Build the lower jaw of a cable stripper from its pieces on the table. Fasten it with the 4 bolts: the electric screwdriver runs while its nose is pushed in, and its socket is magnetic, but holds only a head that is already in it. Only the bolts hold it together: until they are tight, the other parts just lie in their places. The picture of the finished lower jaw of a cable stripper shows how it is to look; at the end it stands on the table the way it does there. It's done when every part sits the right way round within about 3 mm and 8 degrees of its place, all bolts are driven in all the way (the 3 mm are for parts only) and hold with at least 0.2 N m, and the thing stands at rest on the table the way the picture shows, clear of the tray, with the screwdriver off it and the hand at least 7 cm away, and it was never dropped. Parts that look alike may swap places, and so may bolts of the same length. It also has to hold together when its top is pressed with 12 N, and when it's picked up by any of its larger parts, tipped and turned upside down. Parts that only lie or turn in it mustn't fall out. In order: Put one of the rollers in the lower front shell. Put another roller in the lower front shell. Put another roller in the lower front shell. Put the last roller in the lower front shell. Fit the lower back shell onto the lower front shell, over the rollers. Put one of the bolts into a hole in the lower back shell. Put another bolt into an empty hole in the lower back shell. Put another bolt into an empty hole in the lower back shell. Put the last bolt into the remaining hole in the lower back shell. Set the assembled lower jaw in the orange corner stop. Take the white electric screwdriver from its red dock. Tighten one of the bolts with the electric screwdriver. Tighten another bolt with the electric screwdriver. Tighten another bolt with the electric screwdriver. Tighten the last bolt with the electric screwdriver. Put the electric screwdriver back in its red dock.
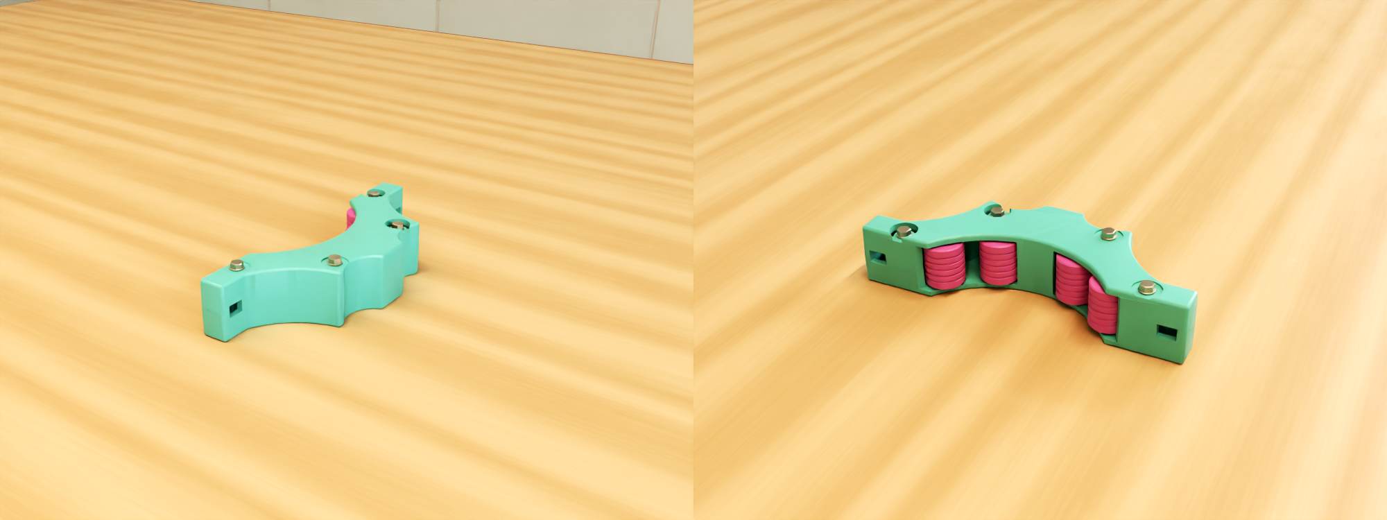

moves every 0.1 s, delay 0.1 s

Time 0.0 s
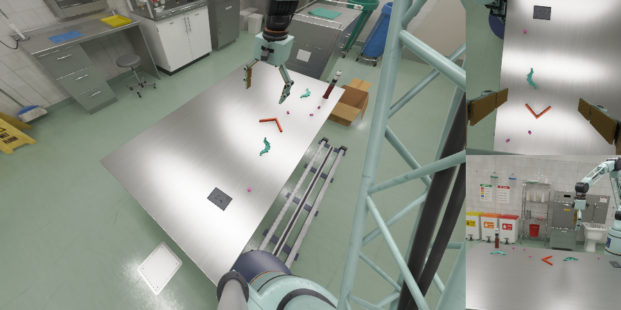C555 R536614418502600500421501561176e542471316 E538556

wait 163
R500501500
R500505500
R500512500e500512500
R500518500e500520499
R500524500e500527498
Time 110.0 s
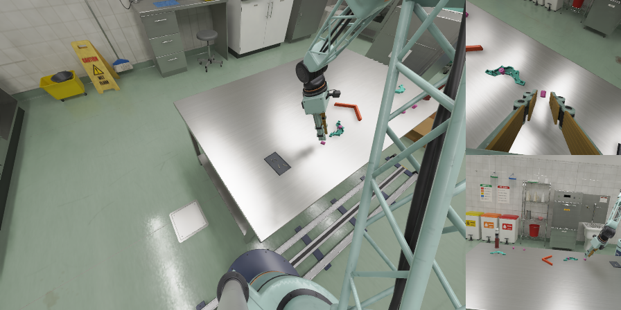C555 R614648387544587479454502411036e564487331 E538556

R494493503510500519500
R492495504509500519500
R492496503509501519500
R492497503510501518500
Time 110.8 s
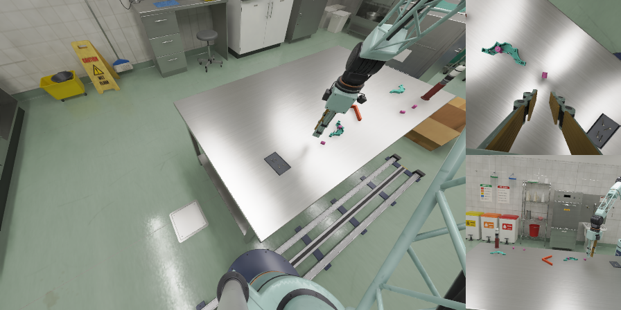C555 R607645389497600504453502412036e582473313 E538556

R491500503509500518500
R491501503510500518500
R491502503510500518500
R491502504510500519500
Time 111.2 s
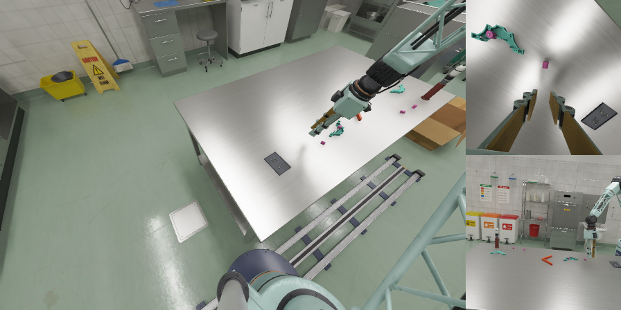C555 R603645391475595516453503412036e592474309 E538556

R491503505510500519500
R492503503510500519500
R492505503510500519500
R493506503510500519500
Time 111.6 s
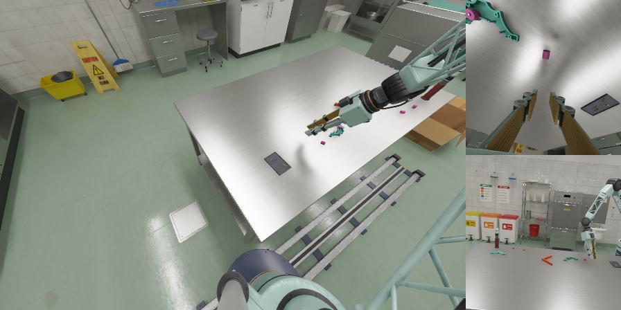C555 R599646392453584528453503412036e603479310 E538556

R494507503510500519500
R495507502510500518500
R497507502509500517500
R499507501508500515500
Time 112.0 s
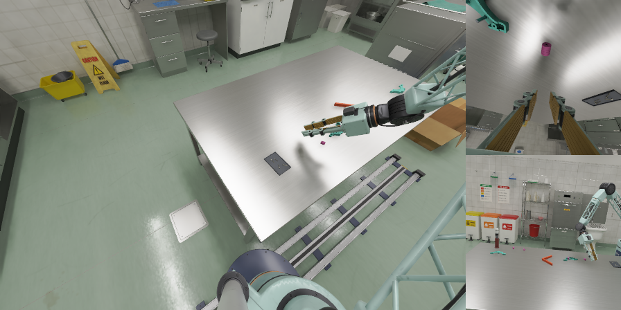C555 R597649393434566537452502412036e617490313 E538556

R500506500507500513500
R500507500505501510500
R499509500
R499507499501500503500
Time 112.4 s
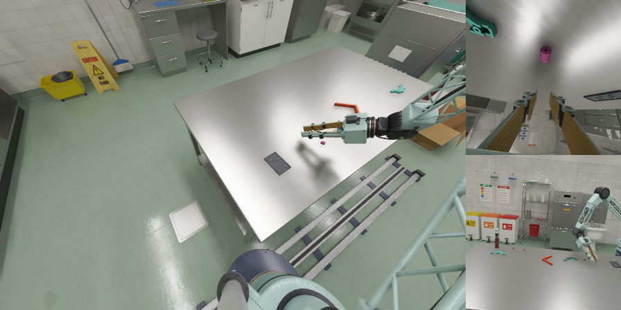C555 R597652393426552542452502413036e627501317 E538556

R500502499
hold
hold
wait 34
R501497500
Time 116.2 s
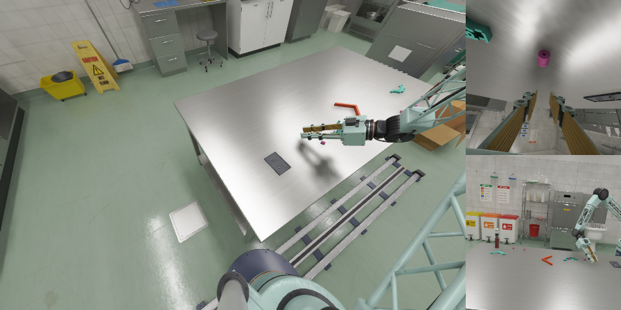C555 R597653393425550542452502412036e629504318 E538556

R502492500
R507488497
R515487494
R524489490500501500500
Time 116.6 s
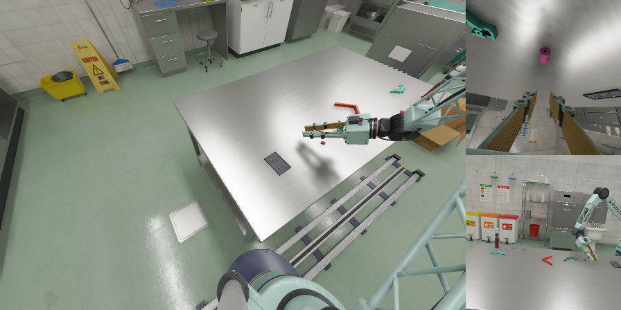C555 R599649392425550543451502413036e629502316 E538556

R530493487
R535498485
R538503484500500500500
R536509485500501500500
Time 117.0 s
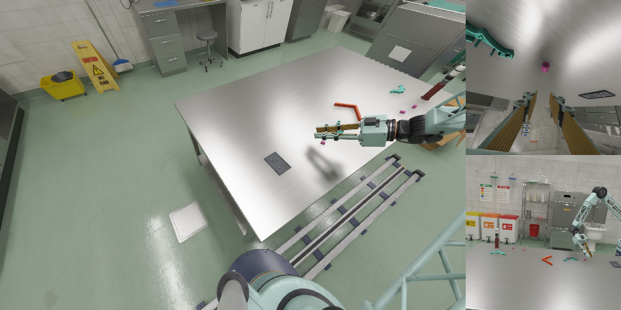C555 R612647386426551544450502413036e636501309 E538556

R531514488
R520520492
R509522496
R502519500
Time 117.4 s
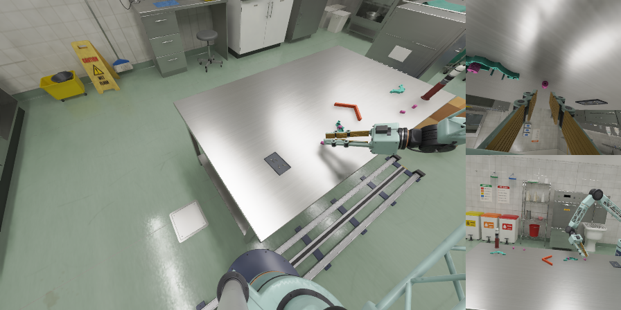C555 R624654382426550544450502414036e645507306 E538556

R500515500
R499509500
hold
hold
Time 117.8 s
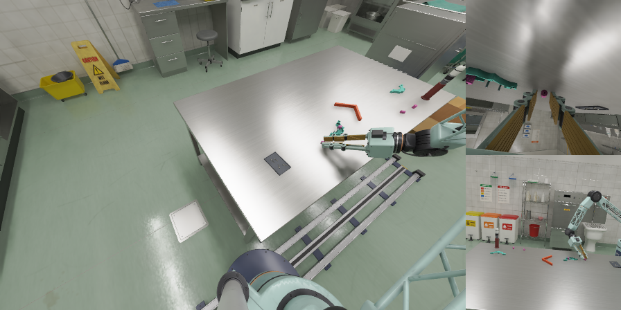C555 R624659382426550544450502414036e648512308 E538556

R500500499500501500464
hold
R500500500500500500500
hold
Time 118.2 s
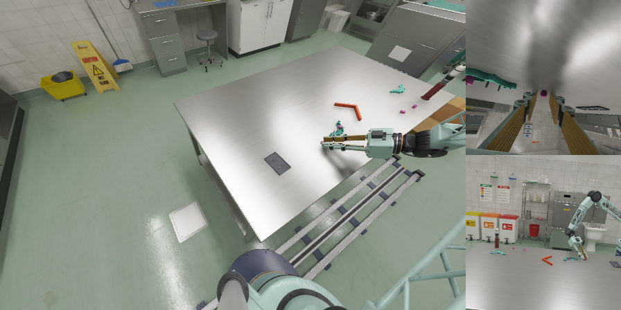C555 R624659381426550545449502414035e648512308 E538556

hold
hold
hold
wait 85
R500497500
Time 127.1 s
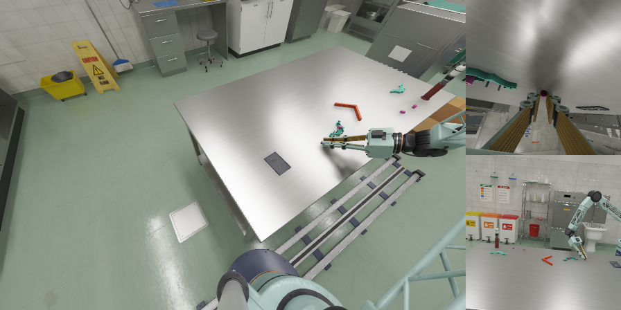C555 R624659382426550545449502414017e648512308 E538556

R500492499500500499500
R501489499499499497500
R501491500497499493500
R500495501495498490500
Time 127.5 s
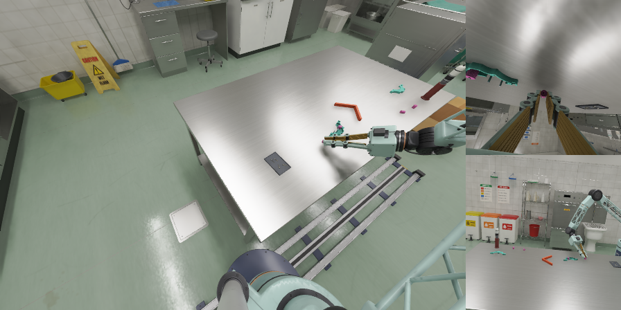C555 R624656381427552544449502414017e646509307 E538556

R498496501495497487500
R498495502494497484500
R498495503493497482500
R498496504492497481500
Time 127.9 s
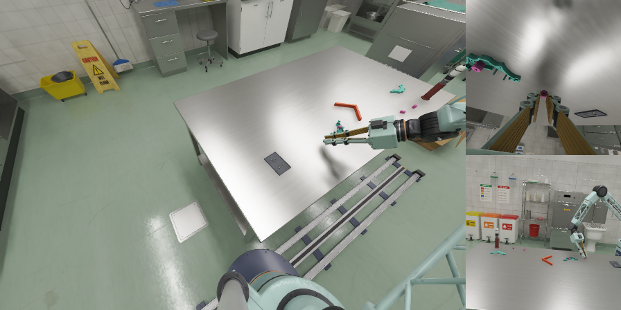C555 R624654382437568537453505412017e636498306 E538556

R498496505492497481500
R498496506493497481500
R498498506493497481500
R497499505492498482500
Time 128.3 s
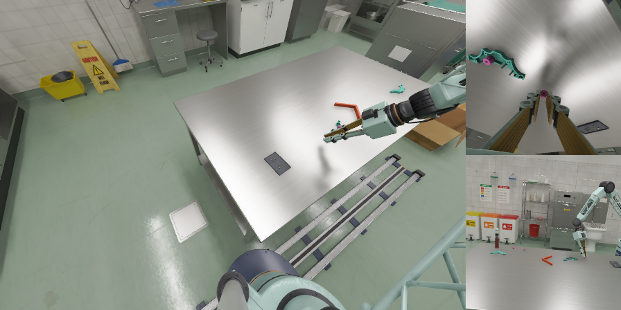C555 R623653384456585527459508409017e621486306 E538556

R497498505492498482500
R497498506493497481500
R497499506493497481500
R497500506493497482500
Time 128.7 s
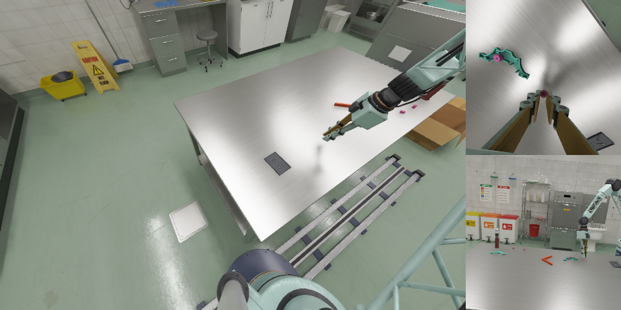C555 R622652386478596517465509407017e606479309 E538556

R497500506493497483500
R497500505494498483500
R497500505494498483500
R497500505494497484500
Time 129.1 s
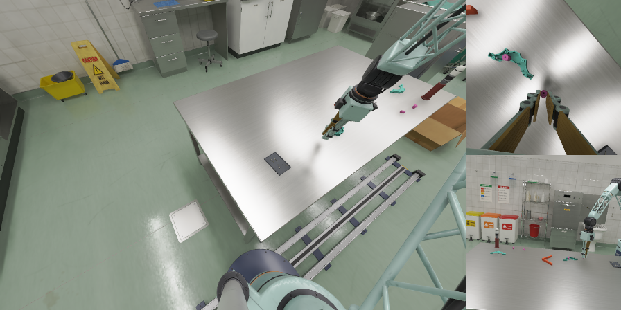C555 R621652389497600509469508405017e593477313 E538556

R498501505494497484500
R498503504493498483500
R498503505493498482500
R498503505493497482500
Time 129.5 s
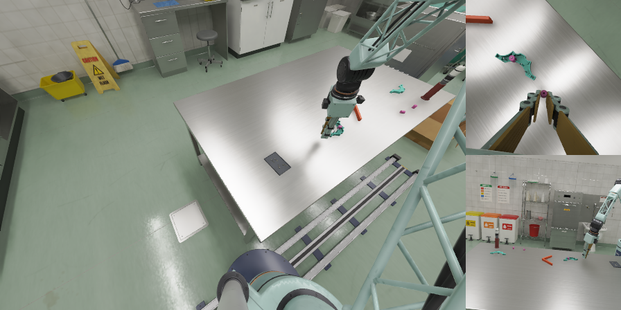C555 R620652391521598500475506403017e582479319 E538556

R499504504494497483500
R500505502495498484500
R500504501496498487500
R500504500497499490500
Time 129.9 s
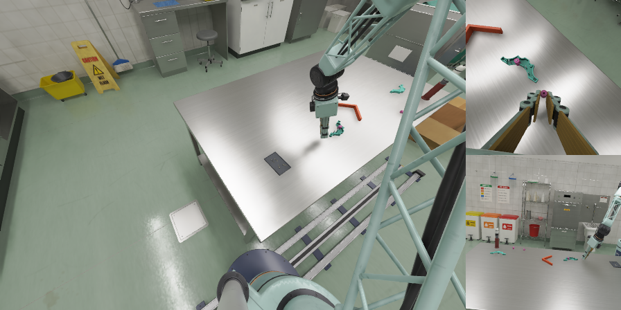C555 R620654392542591494480503402017e571484327 E538556

R500506500498499493500
R500506500
R500503499499500499500
R500501499
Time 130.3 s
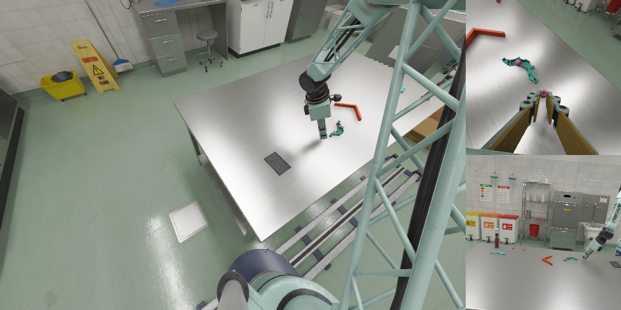C555 R620656393549587492481502402017e567487331 E538556

hold
hold
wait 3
R500502500
R500504500
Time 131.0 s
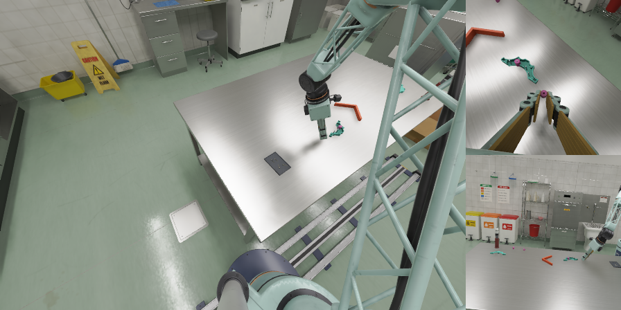C555 R620656392549587492481501402017e567488331 E538556

R500504500
R500503500
R500503500
R500503500
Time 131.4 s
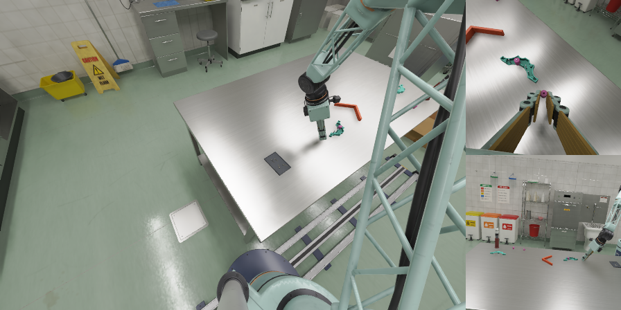C555 R620657392549587492481501402017e567489332 E538556

R499503500
R499503500
R500503500
R501503500
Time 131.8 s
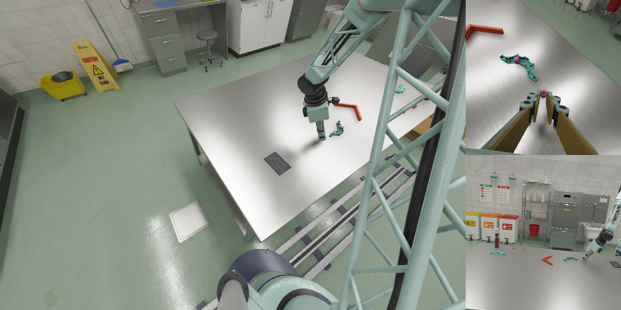C555 R620659392549587492481501402017e567490333 E538556

R501504500
R500500500
hold
hold
